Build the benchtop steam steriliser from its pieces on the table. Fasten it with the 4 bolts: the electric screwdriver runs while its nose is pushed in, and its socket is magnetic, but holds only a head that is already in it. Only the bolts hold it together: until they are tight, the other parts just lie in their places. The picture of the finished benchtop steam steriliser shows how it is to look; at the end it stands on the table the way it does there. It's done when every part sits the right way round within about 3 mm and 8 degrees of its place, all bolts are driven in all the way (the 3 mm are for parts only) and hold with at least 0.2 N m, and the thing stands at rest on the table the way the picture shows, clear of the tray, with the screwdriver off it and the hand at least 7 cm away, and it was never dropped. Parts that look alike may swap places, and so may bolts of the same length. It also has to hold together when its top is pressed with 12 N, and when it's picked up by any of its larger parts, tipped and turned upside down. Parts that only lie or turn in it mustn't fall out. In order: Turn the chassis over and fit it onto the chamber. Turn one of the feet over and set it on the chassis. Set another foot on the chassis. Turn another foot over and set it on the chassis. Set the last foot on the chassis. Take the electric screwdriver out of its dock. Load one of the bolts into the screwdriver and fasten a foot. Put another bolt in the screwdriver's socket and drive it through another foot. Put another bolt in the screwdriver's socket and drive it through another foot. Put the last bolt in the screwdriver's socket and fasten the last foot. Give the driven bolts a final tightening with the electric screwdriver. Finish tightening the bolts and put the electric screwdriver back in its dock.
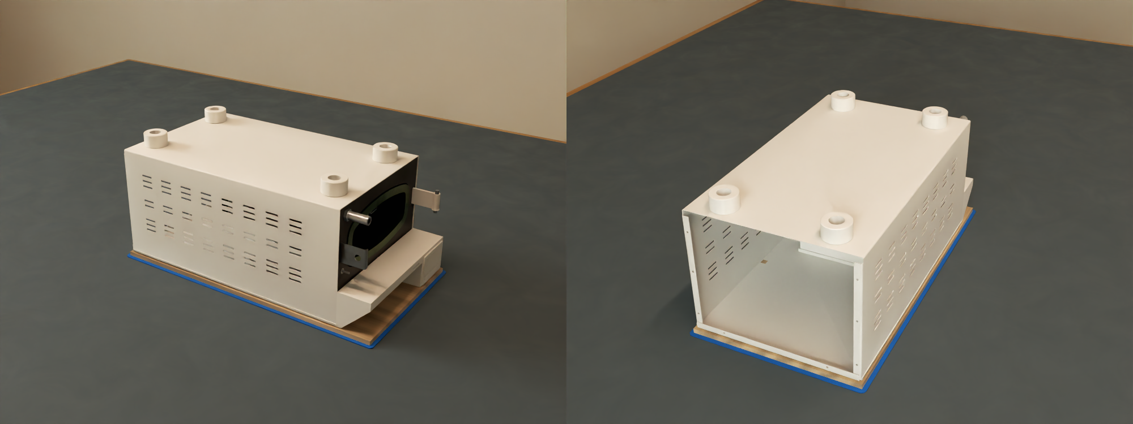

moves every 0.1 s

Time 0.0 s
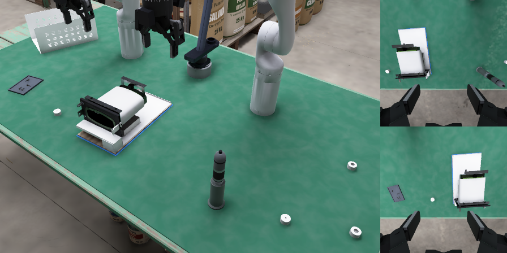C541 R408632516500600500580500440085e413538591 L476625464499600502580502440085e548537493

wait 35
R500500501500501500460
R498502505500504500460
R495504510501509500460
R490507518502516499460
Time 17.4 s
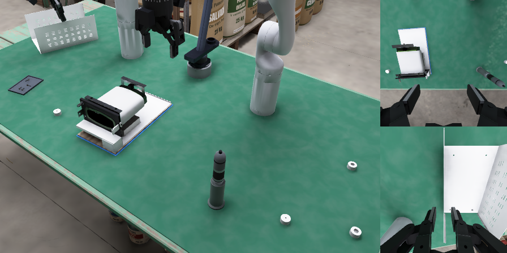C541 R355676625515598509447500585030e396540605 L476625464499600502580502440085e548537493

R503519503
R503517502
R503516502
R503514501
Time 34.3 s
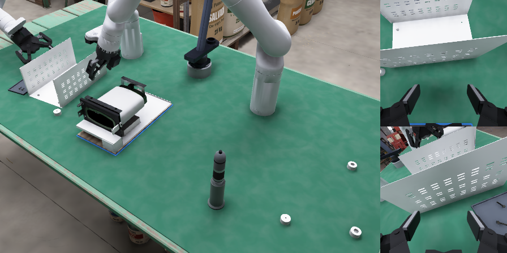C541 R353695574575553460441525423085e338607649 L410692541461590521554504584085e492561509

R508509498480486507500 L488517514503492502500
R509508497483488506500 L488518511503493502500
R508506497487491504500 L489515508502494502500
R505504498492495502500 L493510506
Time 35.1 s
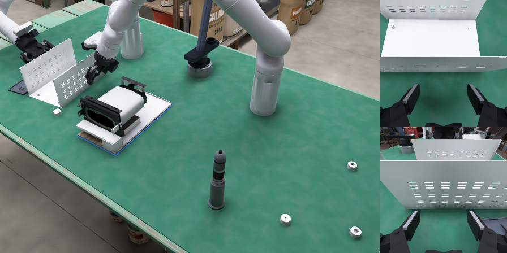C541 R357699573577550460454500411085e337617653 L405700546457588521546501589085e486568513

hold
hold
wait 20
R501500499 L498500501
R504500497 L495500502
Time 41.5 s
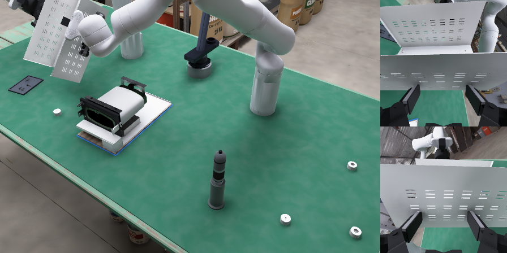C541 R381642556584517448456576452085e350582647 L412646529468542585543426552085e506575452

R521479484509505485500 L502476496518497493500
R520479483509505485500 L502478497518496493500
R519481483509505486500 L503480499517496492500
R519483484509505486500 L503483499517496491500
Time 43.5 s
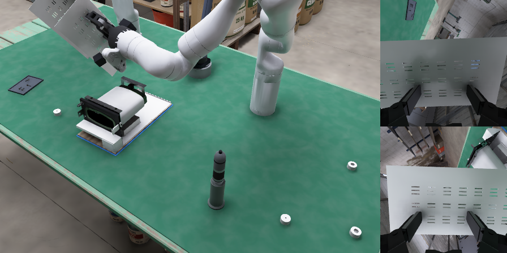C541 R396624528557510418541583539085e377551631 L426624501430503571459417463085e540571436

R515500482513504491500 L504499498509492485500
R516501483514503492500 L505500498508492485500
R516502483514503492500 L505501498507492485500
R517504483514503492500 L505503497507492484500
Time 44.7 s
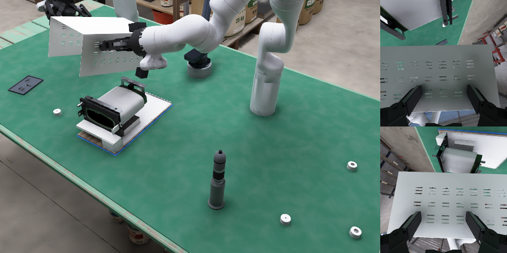C541 R406636514554544429564532569085e396540614 L439635487424541550437467430085e554547463

R520511486514498498500 L508510500502495484500
R520511486514498499500 L509511501502495485500
R520511487514497500500 L509511502501495485500
R521511488514496501500 L511510503501495485500
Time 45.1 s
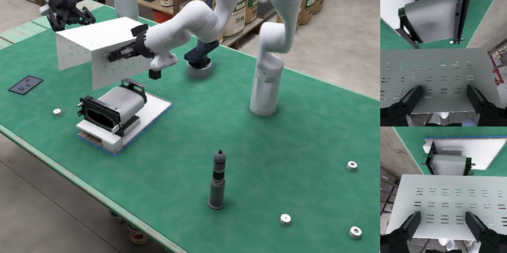C541 R410641510556556438564519575085e398539608 L445640484429554545437481424085e554542473

R522511488514495502500 L512509503500495485500
R524509488513494503500 L514508504499495485500
R524508489513494505500 L514507505498495485500
R524506490511494506500 L514506507497495487500
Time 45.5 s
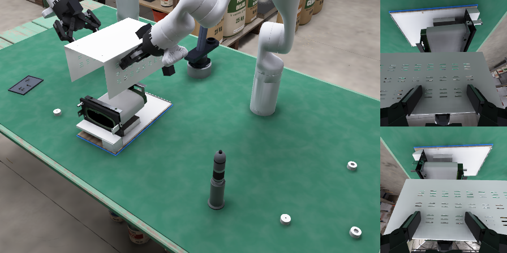C541 R416646507554571455559506580085e400539601 L454644483440571537442495418085e554538484

R523504491508494507500 L512505507495496490500
R520502493504495505500 L506504508496498494500
R516501495502496502500 L500503508
R513501496 L495502508500500500500
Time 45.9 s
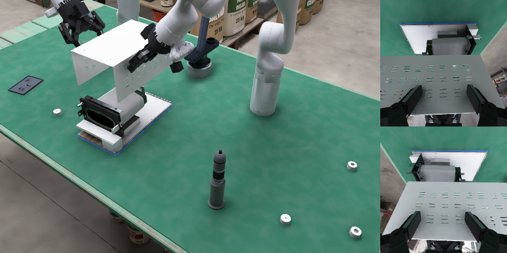C541 R419647506550577462556505583085e403539598 L458646483445577532445495416085e556536492

R511500497500498499500 L494500508
L493499507500501500500
R512498497
hold
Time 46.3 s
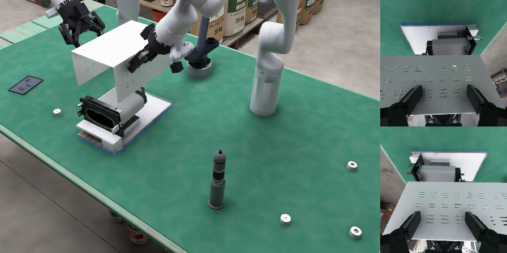C541 R419648506550578462556505583085e402539598 L458647483445578531445495416085e555536492

hold
L494498508
hold
hold
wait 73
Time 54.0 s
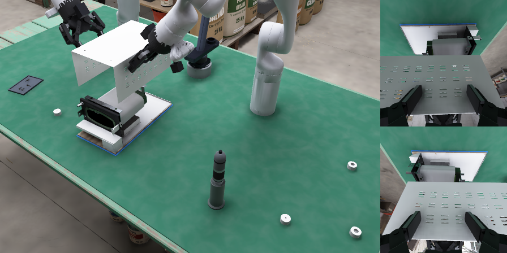C541 R419648506550577462555505583085e402539598 L458647483445577531446495416085e556536492

R511501497 L493502508
R511507497 L494508509
R512512498 L494513509
R513514498 L495514509502501500500
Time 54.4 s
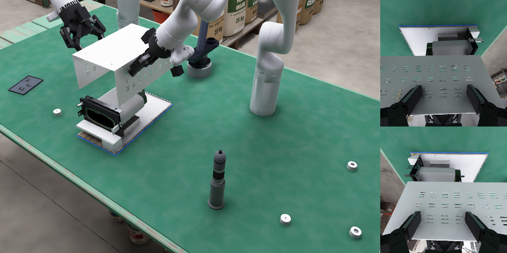C541 R419652506550577462555505583085e401539597 L458651483445577531446495416085e555537490

R513515499501498498500 L495515509
R512516499e485507490 L495517510502500500500
R512518499501498499500 L494519510
R512520498 L494519509
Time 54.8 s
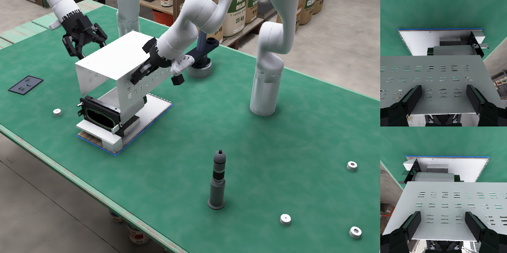C541 R419659507551578463555504584085e395542594 L459659484445577532446497416085e552539484

R512521498 L494521508
R512522499 L494522508
R512522498 L494523507
R513523498 L495523507
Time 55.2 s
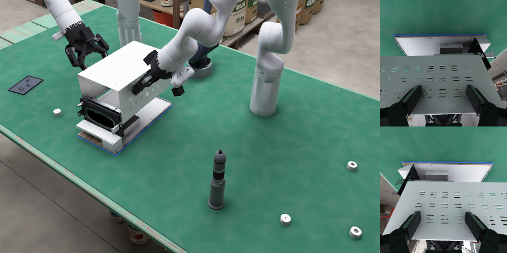C541 R419669507551578463555504583085e388545589 L459668484445577532446497416085e548542474

R513523498 L495523507
R512522497 L494523507500500501500e493518466
R511520497 L493521507
R512519497499499499500 L493518507
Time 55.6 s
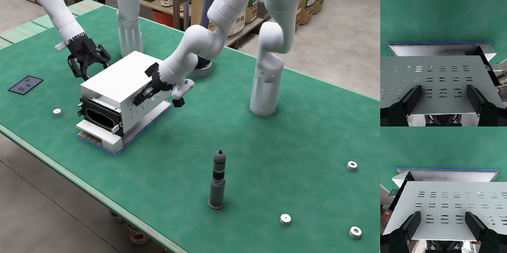C541 R419679507551578463555504584085e381551584 L459678484445577532446496416085e546549461

R512516497 L493514507
R511513497500499499500 L493512506
R511510496 L494509506
R511508496 L494506507
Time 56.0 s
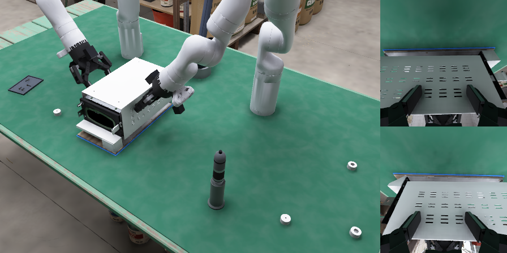C541 R419685506551578462555505583085e375555581 L459684483445577532446496416085e545555453

R511505497 L493502508
L493500508
L493499507
hold
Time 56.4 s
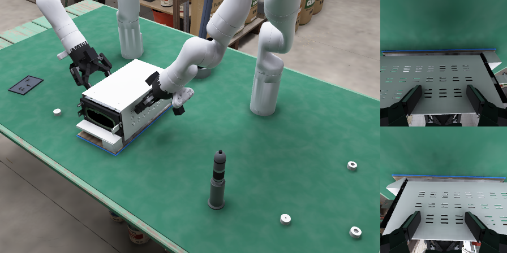C541 R419686506550578463555505583085e374556580 L459685483445578532446496416085e545556450

hold
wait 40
R511498497 L493496507
R511497497
R510496496 L492495506
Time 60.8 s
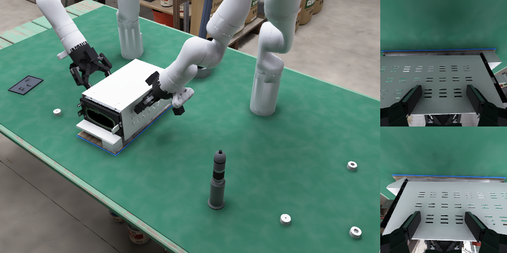C541 R419686506550578462555505583085e374556580 L459685483445577532446496416085e545556451

R509497496 L491495506500501500500
R509498494499499498500 L490495505
R509498494 L491496504
R509498493 L491497504
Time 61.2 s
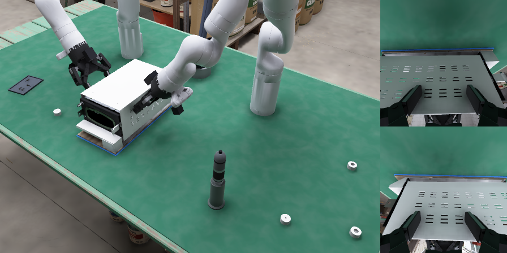C541 R419685505551577462555505583085e374556580 L458684482446578531446496416085e543554454

R509498494 L491497505
R510498495 L492498506
hold
R511499496 L493498507
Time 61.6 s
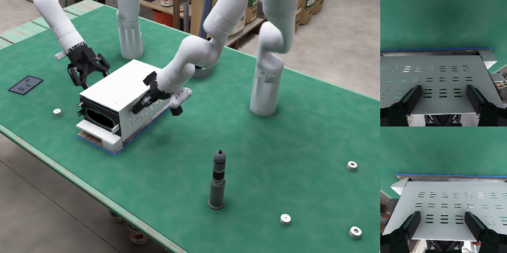C541 R418685504551577462555505583085e374556580 L457684481446578531446496416085e543554454

hold
hold
R511498497
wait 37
L493498507
R510499495501498498500 L492498506502501500500
R509500494 L491500504
